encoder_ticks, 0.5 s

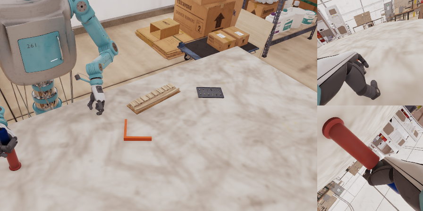R joints 36 53 -60 99 -54 -48 25, 602 -349 143, 77 -64 -2, 64 77 3, 0, tips 35 61 105, 20 37 76, 5 37 77. L joints 17 28 -37 117 7 -60 61, 473 103 50, 14 -40 -91, -99 -10 -11, 30, tips 16 -16 107, 16 -78 107, 7 -44 74. Torso joints 290. Base. Camera 1550 -344 1060, -60 48 -64, 58 81 6
2458,2646,1360,3176,1432,1502,2334,0,35,61,105,20,37,76,5,37,77,2243,2370,1629,3376,2131,1363,2738,30,16,-16,107,16,-78,107,7,-44,74,290,0,0,2048

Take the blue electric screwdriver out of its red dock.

2469,2669,1370,3223,1483,1496,2289,0,35,67,101,21,47,57,6,43,56,2243,2370,1629,3377,2131,1363,2738,30,15,-16,107,16,-78,107,7,-44,75,290,0,0,2048
